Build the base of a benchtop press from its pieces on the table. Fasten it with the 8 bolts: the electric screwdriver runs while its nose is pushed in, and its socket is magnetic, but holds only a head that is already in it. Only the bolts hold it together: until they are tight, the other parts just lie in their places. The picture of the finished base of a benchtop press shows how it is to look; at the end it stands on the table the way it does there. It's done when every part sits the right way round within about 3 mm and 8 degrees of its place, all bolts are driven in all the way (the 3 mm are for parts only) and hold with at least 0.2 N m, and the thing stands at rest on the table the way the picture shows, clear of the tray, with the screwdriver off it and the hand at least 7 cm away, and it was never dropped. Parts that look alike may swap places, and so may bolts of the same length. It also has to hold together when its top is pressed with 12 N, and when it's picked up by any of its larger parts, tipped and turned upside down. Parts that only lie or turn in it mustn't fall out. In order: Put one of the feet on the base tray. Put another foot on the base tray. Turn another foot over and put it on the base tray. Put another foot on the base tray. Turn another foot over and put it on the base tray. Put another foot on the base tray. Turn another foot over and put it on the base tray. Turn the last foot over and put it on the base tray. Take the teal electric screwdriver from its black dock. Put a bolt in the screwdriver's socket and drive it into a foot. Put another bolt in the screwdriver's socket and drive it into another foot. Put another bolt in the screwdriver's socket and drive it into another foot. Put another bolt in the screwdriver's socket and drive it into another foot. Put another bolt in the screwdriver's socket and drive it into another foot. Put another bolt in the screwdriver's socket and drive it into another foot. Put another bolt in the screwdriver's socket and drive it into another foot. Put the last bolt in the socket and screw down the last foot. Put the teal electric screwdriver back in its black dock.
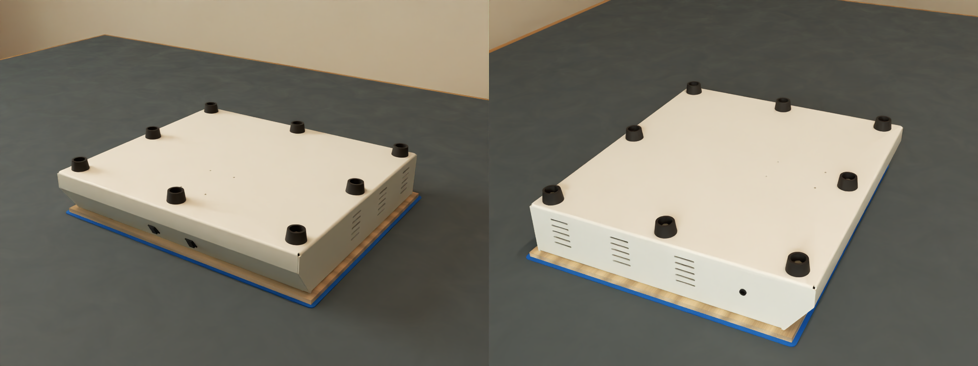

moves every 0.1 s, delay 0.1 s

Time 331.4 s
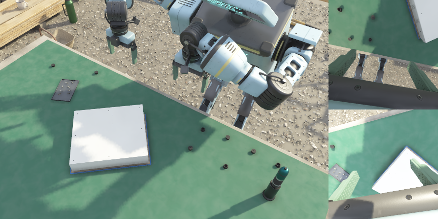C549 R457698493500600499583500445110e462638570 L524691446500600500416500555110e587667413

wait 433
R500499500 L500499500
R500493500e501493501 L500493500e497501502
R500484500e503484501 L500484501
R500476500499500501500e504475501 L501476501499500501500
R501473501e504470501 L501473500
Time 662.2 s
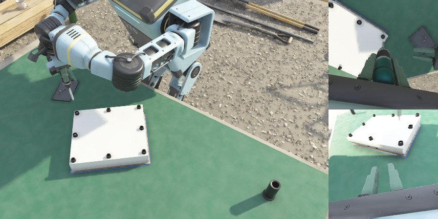C549 R392739498556555438426498432021e367695608 L405695453499600501454499589031e475656419

R485523532526498524500 L507511445499493500500
R485523532526498524505 L508512445499493500500
R485523532525498524500 L508513447500493500500
R484520530524498523500 L507511446500493500500
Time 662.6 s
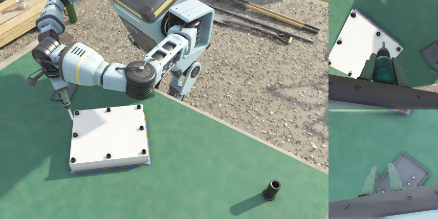C549 R386749511531589466429498430026e364688605 L408701430499600501445499584031e484659414

R485517527522498521500 L507511445500493500500
R488513522518498517500e495499482 L507510449500493500500e509501496
R492509517514498513500 L507508455499494500500
R496506511509499508500 L505507465499496500500
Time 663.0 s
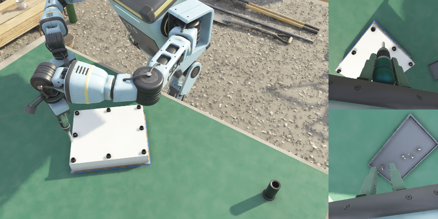C549 R379755522504600495431499428026e362687599 L411706407499600501437499578031e488660412

R499503505504500503503 L503509477500497500500
R500501501501500501500 L501511487
R500500500500500500495 L499512494
L499510497
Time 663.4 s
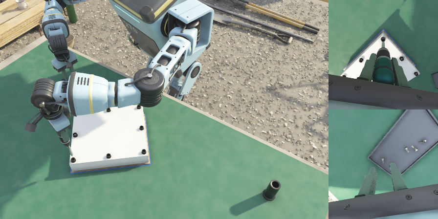C549 R379756524499600500431499427027e362688598 L412710398499600501434499575031e488663412

L500505500
hold
hold
hold
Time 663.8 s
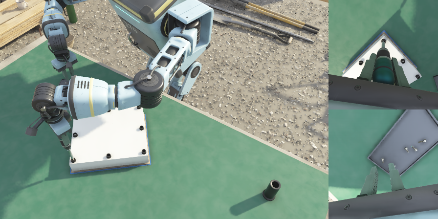C549 R379756524500600500431500427024e362688598 L412712398499600501434499575031e488663412

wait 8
L500499500
hold
L499501500
L499505501
L499505501
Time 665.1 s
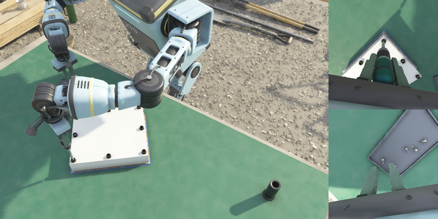C549 R379756524500600500431500427024e362688598 L411713398499600501434499575031e488664412

hold
hold
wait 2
L500500501
L501500501
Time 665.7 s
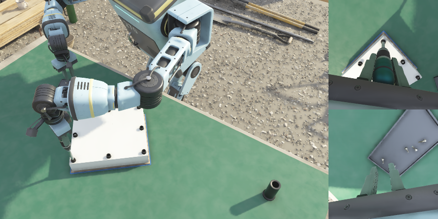C549 R379756524500600500431500427024e362688598 L411714398499600501434499575031e487664412

L502500501
L500500500
L499501499
L498501498
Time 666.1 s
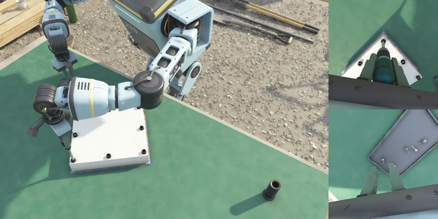C549 R379756524500600500431500427024e362688598 L411714398499600501434499575031e488664412

L499501498
L500501500
L500501501
L499500502
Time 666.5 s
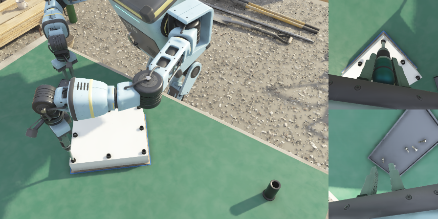C549 R379756524500600500431500427024e362688598 L411714398499600501434499575031e487665412

hold
hold
L501500500
L502500500
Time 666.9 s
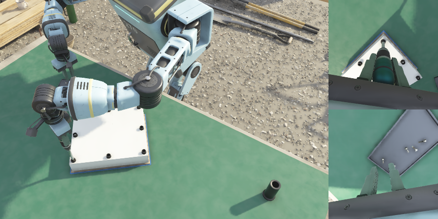C549 R379756524500600500431500427024e362688598 L411714398499600500434499575031e487664412

L502499500
L500499500
L499500499
hold
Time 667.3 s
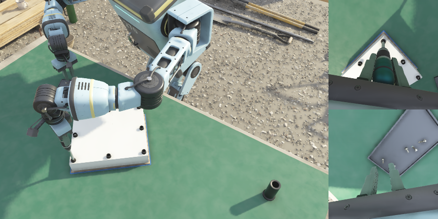C549 R379756524500600500431500427024e362688598 L411714398499600501434499575031e488665412

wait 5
L499499500
hold
L499498500
hold
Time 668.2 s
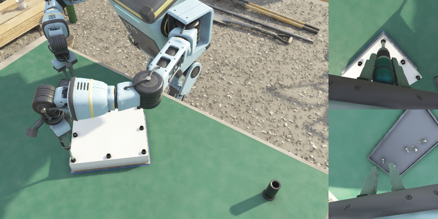C549 R379756524500600500431500427024e362688598 L411714398499600501434499575031e487665412

hold
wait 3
L500499501
L501500503
L501500502
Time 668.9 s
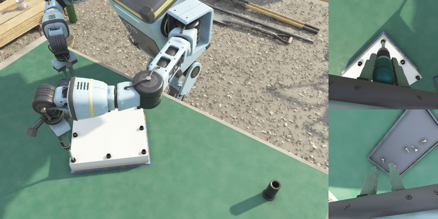C549 R379756524500600500431500427024e362688598 L411714398499600501434499575031e488665412

L500500499
L500500497
L501501498
hold
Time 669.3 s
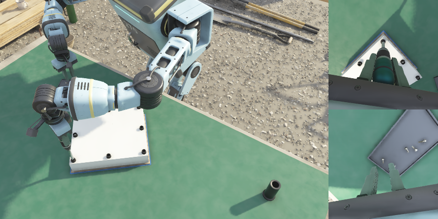C549 R379756524500600500431500427024e362688598 L411714398499600501434499575031e488665412

L500500501
L498500501
L497500500
L499500500
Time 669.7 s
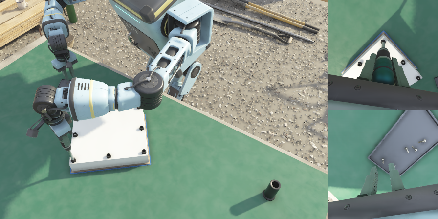C549 R379756524500600500431500427024e362688598 L411715398499600501434499575031e487665412

L501500501
L502501501
L502500502
L501500501
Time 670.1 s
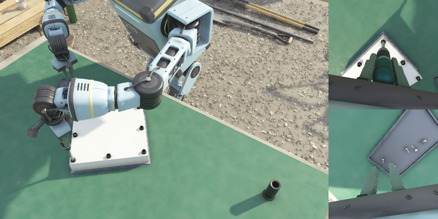C549 R379756524500600500431500427024e362688598 L411716398499600501434499575031e488665412

L500500499
hold
hold
hold
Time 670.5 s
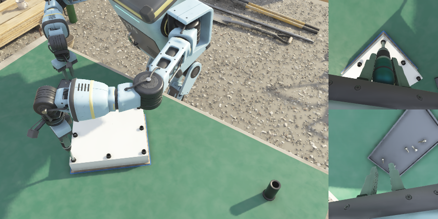C549 R379756524500600500431500427024e362688598 L411716398499600501434499575031e488665412

hold
Le494536507
L499500500
L499502500
L499500501
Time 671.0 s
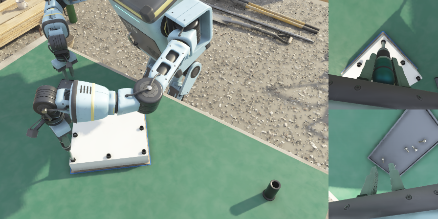C549 R379756524500600500431500427024e362688598 L411716398499600501434499575031e486675414

L499500501
L501500500
L502501500
L502501501
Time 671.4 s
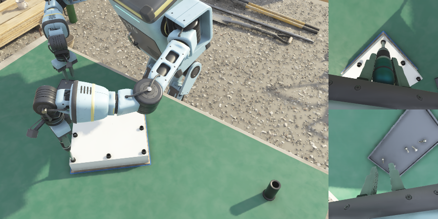C549 R379756524500600500431500427024e362688598 L411716398499600500434499575031e486675414

L501501501
L499501500
L499501498
L499500498
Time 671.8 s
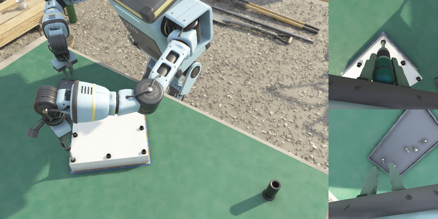C549 R379756524500600500431500427024e362688598 L411716398499600501434499575031e486675414

L500500500
L500500501
L499500502
L499500502
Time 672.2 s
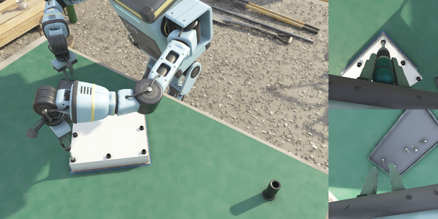C549 R379756524500600500431500427024e362688598 L411716398499600500434499575031e486675414

L500500501
hold
hold
L500500500
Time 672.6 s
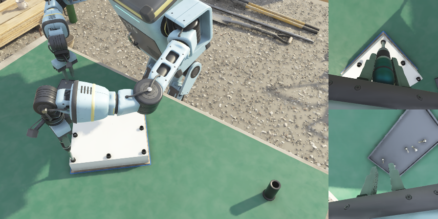C549 R379756524500600500431500427024e362688598 L411716398499600500434499575031e486675414

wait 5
L500502500
L500503500
hold
L500503500
hold
hold
L500503500
L500504500
L500505500
hold
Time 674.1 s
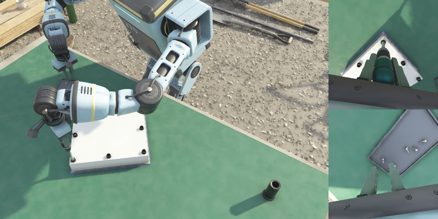C549 R379756524500600500431500427024e362688598 L411716398499600500434499575031e486675414

hold
L500505500
hold
hold
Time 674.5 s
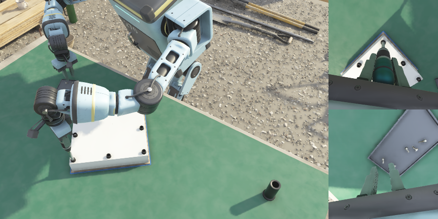C549 R379756524500600500431500427024e362688598 L411717398499600500434499575031e486675414

L500505500
hold
hold
L500505500
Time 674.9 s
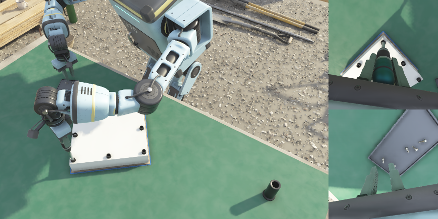C549 R379756524500600500431500427024e362688598 L411717398499600500434499575031e486675414

hold
L500505500
L500505500
L500506500
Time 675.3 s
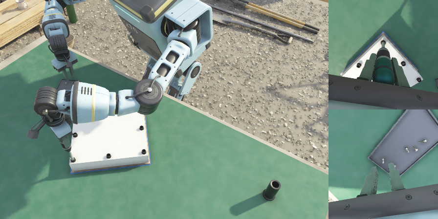C549 R379756524500600500431500427024e362688598 L411717398499600500434499575031e486675414

hold
hold
hold
hold
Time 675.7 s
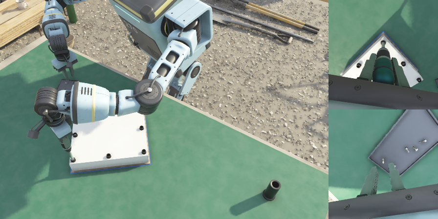C549 R379756524500600500431500427024e362688598 L411717398499600500434499575031e486676414

hold
L500505500
hold
L500506500
